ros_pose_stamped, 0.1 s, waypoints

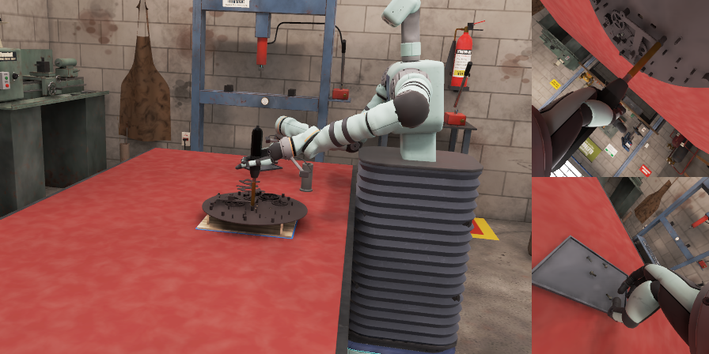R 528 -232 19, -1 0 -100, 47 -88 0, 3, tips 15 28 90, 15 51 92, 5 36 62. L 498 516 182, 63 76 -17, -72 65 24, 0, tips 15 -58 96, 17 -62 106, 4 -31 101. Base. Camera 215 1853 501, 16 -96 -25, -98 -17 5
right_pose: {position: {x: 0.5283, y: -0.2318, z: 0.0194}, orientation: {x: 0.970, y: 0.245, z: -0.003, w: 0.001}}
right_gripper: {position: 0.0026}
right_thumb: {thumb_x: 0.0150, thumb_y: 0.0282, thumb_z: 0.0905}
right_index: {index_x: 0.0151, index_y: 0.0507, index_z: 0.0920}
right_middle: {middle_x: 0.0051, middle_y: 0.0360, middle_z: 0.0623}
left_pose: {position: {x: 0.4982, y: 0.5163, z: 0.1821}, orientation: {x: -0.237, y: 0.727, z: 0.341, w: 0.546}}
left_gripper: {position: 0.0000}
left_thumb: {thumb_x: 0.0146, thumb_y: -0.0578, thumb_z: 0.0961}
left_index: {index_x: 0.0174, index_y: -0.0622, index_z: 0.1056}
left_middle: {middle_x: 0.0043, middle_y: -0.0314, middle_z: 0.1012}
base: {forward: 0.0000, left: 0.0000, turn_left: 0.000}

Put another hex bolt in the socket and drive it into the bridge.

right_pose: {position: {x: 0.5279, y: -0.2319, z: 0.0195}, orientation: {x: 0.969, y: 0.246, z: -0.002, w: 0.001}}
right_gripper: {position: 0.0022}
right_thumb: {thumb_x: 0.0145, thumb_y: 0.0279, thumb_z: 0.0909}
right_index: {index_x: 0.0151, index_y: 0.0504, index_z: 0.0920}
right_middle: {middle_x: 0.0048, middle_y: 0.0367, middle_z: 0.0620}
left_pose: {position: {x: 0.4990, y: 0.5172, z: 0.1943}, orientation: {x: -0.237, y: 0.725, z: 0.343, w: 0.549}}
left_thumb: {thumb_x: 0.0186, thumb_y: -0.0800, thumb_z: 0.0770}
left_index: {index_x: 0.0170, index_y: -0.0536, index_z: 0.1039}
left_middle: {middle_x: 0.0053, middle_y: -0.0264, middle_z: 0.0979}
base: {forward: 0.0000, left: 0.0002, turn_left: 0.000}
